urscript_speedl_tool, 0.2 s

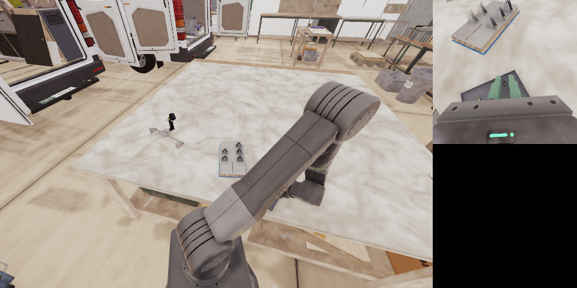R 266 702 464, -37 67 64, 86 0 51, 16. Base. Camera 735, 0 68 73, 100 0 0

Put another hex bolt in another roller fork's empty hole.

speedl(in_tool([-0.007, -0.002, 0.008, -0.04, -0.02, 0.04]), a=5)
rq_move(218)
set_base([0.000, 0.000, 0.00])
